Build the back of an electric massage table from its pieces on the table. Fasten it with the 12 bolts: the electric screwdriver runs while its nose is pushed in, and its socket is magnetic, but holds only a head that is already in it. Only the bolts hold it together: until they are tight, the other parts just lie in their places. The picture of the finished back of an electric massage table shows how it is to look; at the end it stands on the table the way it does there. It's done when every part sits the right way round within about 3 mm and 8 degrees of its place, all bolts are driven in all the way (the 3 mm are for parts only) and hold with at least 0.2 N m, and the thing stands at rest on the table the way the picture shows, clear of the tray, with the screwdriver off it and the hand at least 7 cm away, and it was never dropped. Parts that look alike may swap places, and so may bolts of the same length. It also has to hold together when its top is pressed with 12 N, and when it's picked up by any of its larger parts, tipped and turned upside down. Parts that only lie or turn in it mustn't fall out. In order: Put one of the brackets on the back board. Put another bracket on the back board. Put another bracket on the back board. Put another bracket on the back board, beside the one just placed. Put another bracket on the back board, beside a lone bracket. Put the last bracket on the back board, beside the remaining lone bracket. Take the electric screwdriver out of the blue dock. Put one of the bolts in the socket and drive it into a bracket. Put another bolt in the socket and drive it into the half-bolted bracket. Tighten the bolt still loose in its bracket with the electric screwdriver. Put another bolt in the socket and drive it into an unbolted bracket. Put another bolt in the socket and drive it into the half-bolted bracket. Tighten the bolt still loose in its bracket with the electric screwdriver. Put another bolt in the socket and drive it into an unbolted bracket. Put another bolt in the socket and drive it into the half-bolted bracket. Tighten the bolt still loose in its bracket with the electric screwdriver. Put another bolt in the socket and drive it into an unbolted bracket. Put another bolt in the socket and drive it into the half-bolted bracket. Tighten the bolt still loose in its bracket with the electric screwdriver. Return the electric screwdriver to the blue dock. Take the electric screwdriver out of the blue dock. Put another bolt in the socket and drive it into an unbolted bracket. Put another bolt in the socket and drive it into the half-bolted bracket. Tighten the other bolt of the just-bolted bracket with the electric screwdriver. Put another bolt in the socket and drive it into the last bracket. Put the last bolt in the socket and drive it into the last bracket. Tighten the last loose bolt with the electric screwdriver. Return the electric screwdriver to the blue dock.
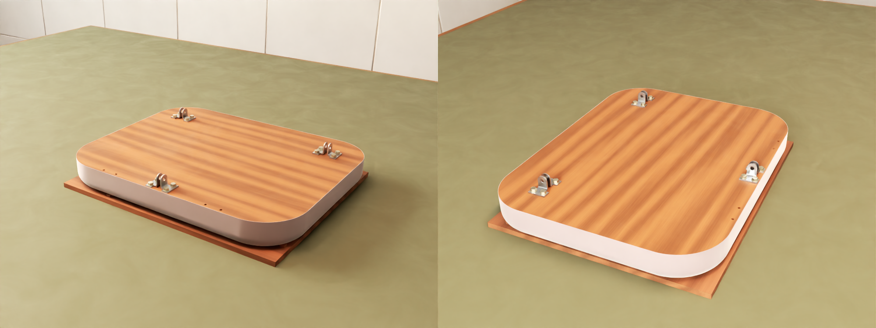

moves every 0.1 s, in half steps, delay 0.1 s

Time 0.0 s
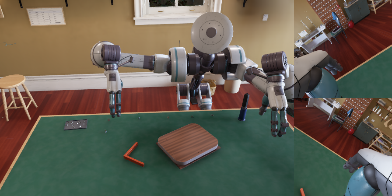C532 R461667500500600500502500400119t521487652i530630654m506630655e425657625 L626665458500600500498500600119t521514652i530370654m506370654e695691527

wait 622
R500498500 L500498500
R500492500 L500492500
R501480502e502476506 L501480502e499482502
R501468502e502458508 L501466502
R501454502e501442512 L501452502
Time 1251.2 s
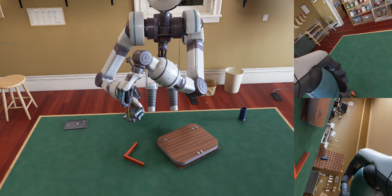C532 R469717533446518418578474443000t524550633i528563635m509556581e411730683 L469684533500600500561500579021t524462653i534422654m508420654e573696586

hold
hold
hold
hold
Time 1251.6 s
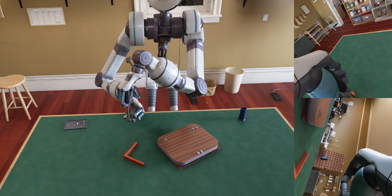C532 R469717533446518418578474443000t524550633i528563635m509556581e411730683 L469684533500600500561500579021t524462653i534422654m508420654e573696586

hold
hold
hold
hold
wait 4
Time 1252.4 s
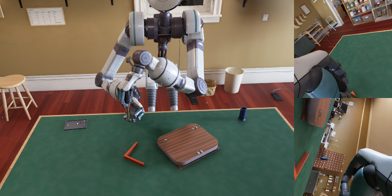C532 R469717533446518418578474443000t524550633i528563635m509556581e411730683 L469684533500600500561500579021t524462653i534422654m508420654e573696586

hold
hold
hold
hold
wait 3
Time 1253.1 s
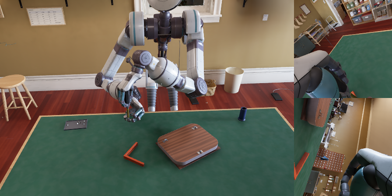C532 R469717533446518418578474443000t524550633i528563635m509556581e411730683 L469684533500600500561500579021t524462653i534422654m508420654e573696586

hold
hold
hold
hold
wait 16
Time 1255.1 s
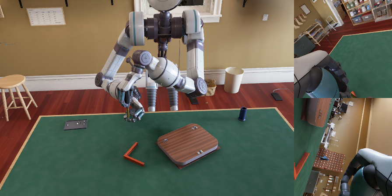C532 R469717533446518418578474443000t524550633i528563635m509556581e411730683 L469684533500600500561500579021t524462653i534422654m508420654e573696586

hold
hold
hold
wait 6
R504500505t500502498i500500499m500499502 L502490501500502500500e511486489
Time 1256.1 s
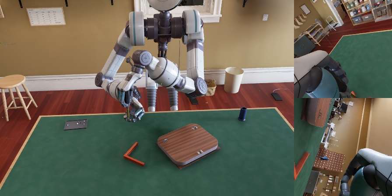C532 R469717533446518418578474443000t524550633i528563635m509556581e411730683 L469684533500600500561500579021t524462653i534422654m508420654e573696586

R506498513t500497499i499505500m500501504 L504478501500504500500e525466477
R506496523505502503500t500493501i499510501m500500506 L513456503500506500500e541440462
R500494531512504507500t500492501i499510501 L522438506500508500500e556422456
R485496535524506512500m500500503 L538424508500512500500e578404452
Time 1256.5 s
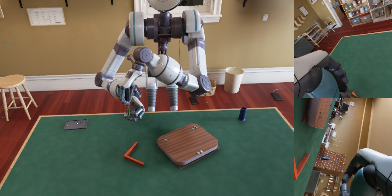C532 R470716537445520419578477442000t524544633i527572635m509556587e409729684 L471677534500600500564500577021t524462653i534422654m508420654e580686579

R469500538536508517500m500499506 L553418510502514501500e597388455
R450506537549510520500 L572422511502516501500e609394466
R436512532558512521500 L585432514502516501500e600430487
R427520530564510522500 L598448517502516501500
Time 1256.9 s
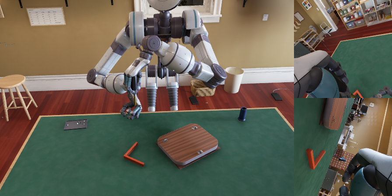C532 R460718545437534431575507435003t524541633i527575635m509554592e394717675 L485662537500600499572500569021t524462653i534422654m508420654e600667573

R427520528566508521500 L604460517502516501500
R424520527567504519500 L609476518502516499500
R426520524568500514500 L609486518502516499500
R422520526569496510500 L611498519502516499500
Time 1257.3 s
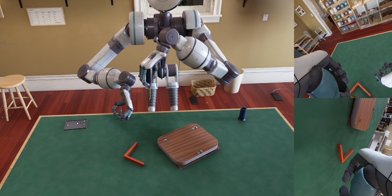C532 R445724552430552451571545446003t524541633i527575635m509555592e383703663 L506656540500600499579501561021t524462653i534422654m508420654e618667577

R421520528570494506500 L611506517502516499500
R419522529568490500500 L611516517502516499500
R416526527566488492500e472450487 L609526518502516499500
R414528528563484487500 L607538518501516498500
